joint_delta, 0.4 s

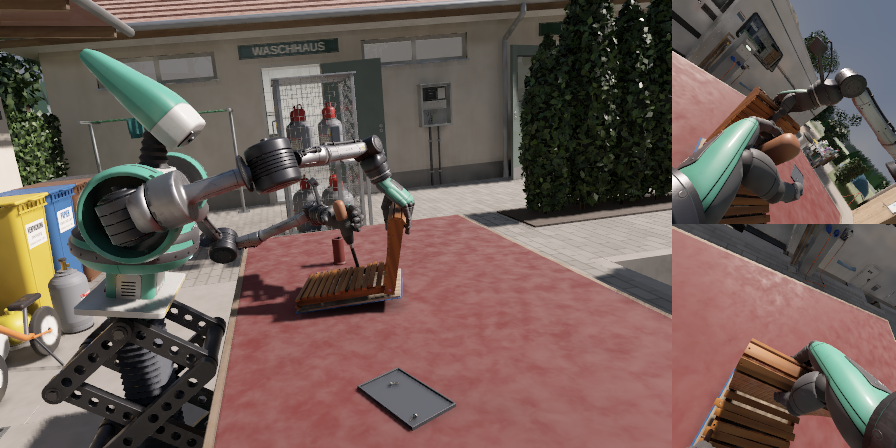R joints 116 7 -104 58 89 -77 76, 652 16 185, -20 18 -96, 90 -36 -25, 0, tips 13 32 124, 20 44 120, 6 45 122, -12 49 119, -27 85 110. L joints 26 34 -11 105 113 -50 22, 517 79 213, -23 -97 0, -97 23 -6, 66, tips 15 -7 125, 21 -88 125, 4 -87 125, -12 -88 121, -28 -91 109. Torso joints 181. Base. Camera 359 -1144 481, 12 97 -22, 99 -14 -9

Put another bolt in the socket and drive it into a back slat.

R505506495519487509519500t509546474i500489494m499495497r500499500l500500500 L498501500503499503503499t500500500i500501500m500500500r500501500l500501500 B500500500
